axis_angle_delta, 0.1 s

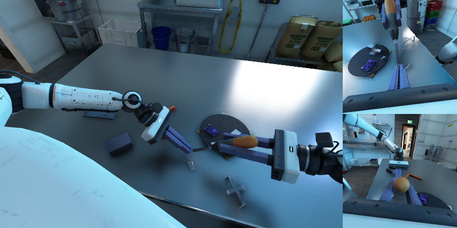R 439 46 917, -12 96 -26, 99 11 -6, 34. L 418 154 809, 14 -78 -61, -99 -17 -1, 3. Base. Head 33 47. Camera 137 43 1320, 57 37 -74, 54 -84 0

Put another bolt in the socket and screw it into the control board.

right position: 0.0 -0.4 1.0; rotation: 0.84 0.54 0.00 0.5; gripper: 0.0
left position: 0.0 0.0 0.0; gripper: 0.5
base: 0.0 0.0 0.0
head: -0.1 0.0
